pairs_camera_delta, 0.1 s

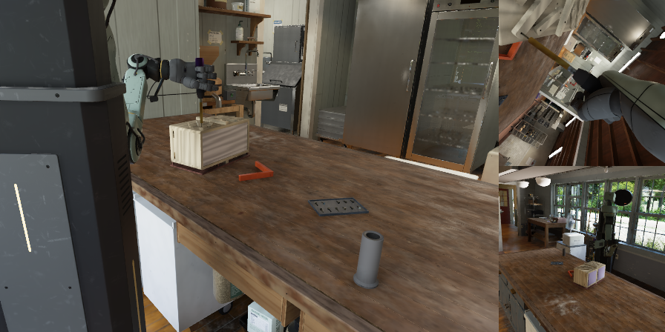R -109 -280 1096, 83 24 -50, 54 -21 81, 0, tips 44 76 123, 27 49 79, 7 48 79, -13 44 72. Base. Camera 425, 2 -95 -32

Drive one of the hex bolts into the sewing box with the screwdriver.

position x=-1 y=+3 z=+1 rotation rx=+0.2 ry=-0.1 rz=+0.3 thumb thumb_x=-1 thumb_y=+2 thumb_z=-2 index index_x=+1 index_y=+7 index_z=-7 middle middle_x=+0 middle_y=+6 middle_z=-10 ring ring_x=-1 ring_y=+9 ring_z=-6
